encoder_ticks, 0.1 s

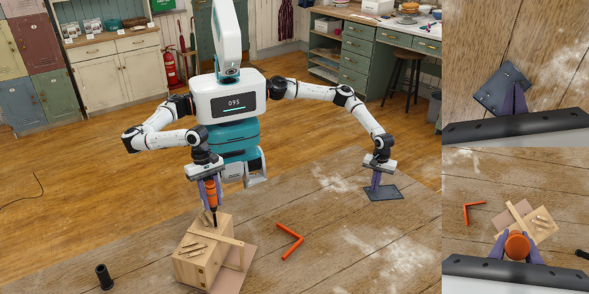R joints 90 42 -74 93 -99 94 -142, 557 -205 1027, 27 6 -96, 21 -98 0, 37. L joints 57 73 -75 70 -93 71 -52, 428 568 775, 1 0 -100, -75 -66 0, 2. Torso joints 361. Base. Camera 1455 -338 1854, -82 16 -55, 25 97 -8
3073,2524,1208,3108,923,3116,429,37,2700,2876,1194,2844,987,2859,1451,2,361,0,0,2048

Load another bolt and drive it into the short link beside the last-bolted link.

3068,2523,1205,3106,921,3112,427,0,2700,2874,1194,2842,987,2858,1450,0,360,0,0,2048
